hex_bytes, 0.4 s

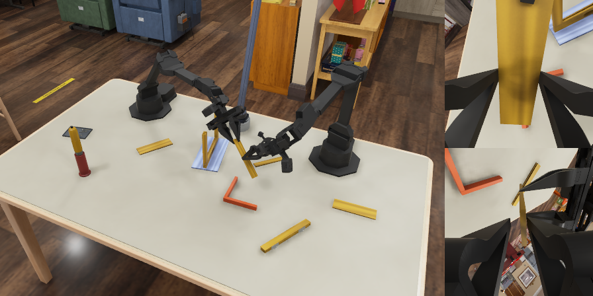R 50 859 1143, 39 60 -70, 77 -63 -10, 18. L 95 900 1092, -77 63 9, 46 45 77, 43. Camera 1843, 0 62 79, 100 0 0

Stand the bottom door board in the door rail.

8008018157FC7F97FFB628008008008008008006B3
